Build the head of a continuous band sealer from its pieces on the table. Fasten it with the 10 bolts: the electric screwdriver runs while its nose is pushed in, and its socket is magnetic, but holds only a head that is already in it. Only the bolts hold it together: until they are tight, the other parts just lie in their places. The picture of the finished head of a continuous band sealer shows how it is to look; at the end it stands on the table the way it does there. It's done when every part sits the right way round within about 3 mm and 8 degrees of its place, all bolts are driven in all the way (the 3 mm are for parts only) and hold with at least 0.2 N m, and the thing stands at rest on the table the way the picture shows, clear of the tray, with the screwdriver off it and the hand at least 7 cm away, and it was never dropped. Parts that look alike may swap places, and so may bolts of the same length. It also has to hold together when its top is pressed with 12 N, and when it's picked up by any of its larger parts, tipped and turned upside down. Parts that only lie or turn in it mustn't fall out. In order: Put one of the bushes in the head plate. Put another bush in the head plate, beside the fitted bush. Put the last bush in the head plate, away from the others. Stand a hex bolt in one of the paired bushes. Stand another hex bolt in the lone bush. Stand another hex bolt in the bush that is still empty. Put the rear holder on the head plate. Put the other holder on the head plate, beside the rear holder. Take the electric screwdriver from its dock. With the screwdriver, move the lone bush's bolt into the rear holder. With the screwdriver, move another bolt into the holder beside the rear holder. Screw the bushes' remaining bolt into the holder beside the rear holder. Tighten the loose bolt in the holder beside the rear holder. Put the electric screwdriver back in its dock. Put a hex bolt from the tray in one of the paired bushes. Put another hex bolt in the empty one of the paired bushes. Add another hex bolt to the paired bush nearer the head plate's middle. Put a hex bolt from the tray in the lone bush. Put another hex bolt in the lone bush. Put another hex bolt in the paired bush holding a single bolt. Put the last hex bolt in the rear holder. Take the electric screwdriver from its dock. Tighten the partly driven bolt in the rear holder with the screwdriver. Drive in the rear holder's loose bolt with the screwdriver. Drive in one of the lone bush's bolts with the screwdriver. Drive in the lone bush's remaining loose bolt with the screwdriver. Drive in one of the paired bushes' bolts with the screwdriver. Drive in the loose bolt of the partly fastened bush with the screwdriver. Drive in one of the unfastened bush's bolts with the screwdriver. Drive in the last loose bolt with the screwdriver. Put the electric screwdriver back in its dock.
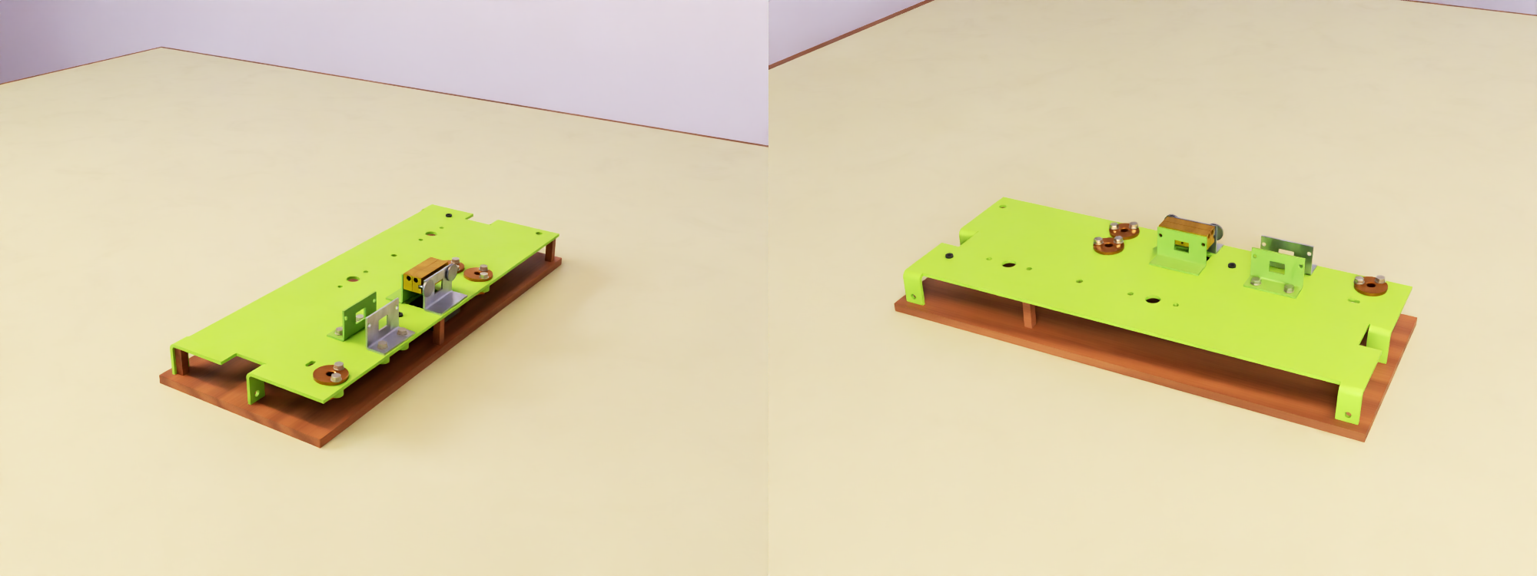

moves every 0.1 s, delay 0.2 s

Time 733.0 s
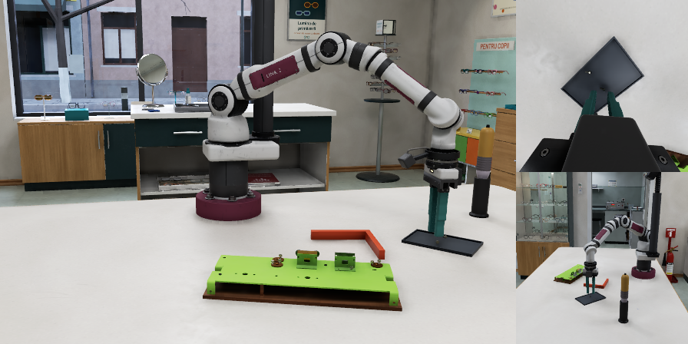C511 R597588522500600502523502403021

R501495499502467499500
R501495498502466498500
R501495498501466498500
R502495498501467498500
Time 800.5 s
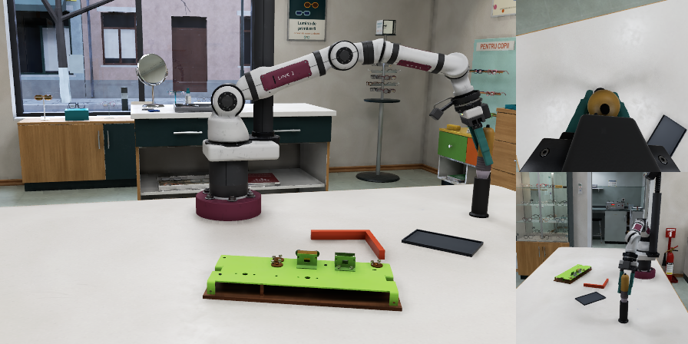C511 R646559578537593495487500401036

R499493501
R499490501500499499500
R499485501500499498500
R499477501500500498500
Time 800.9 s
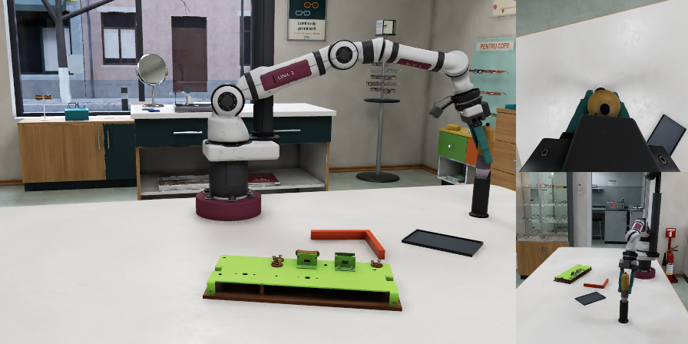C511 R646557578538593496488501401036

R498469501500500497500
R497458500500500496500
R494450499499500496500
R490451492499502497500
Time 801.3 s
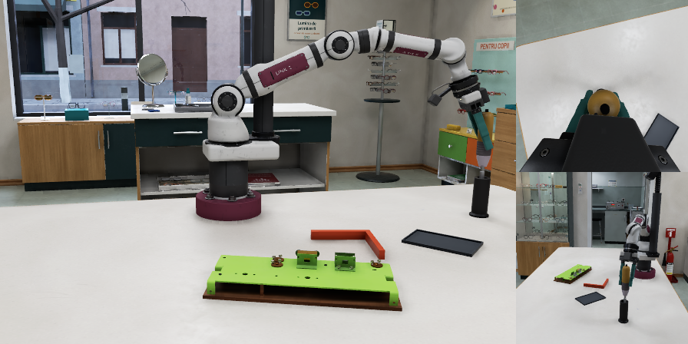C511 R645545579542591496488501401036

R485458483500503499500
R479474470500505501500
R475489459500508503500
R472499453500509503500
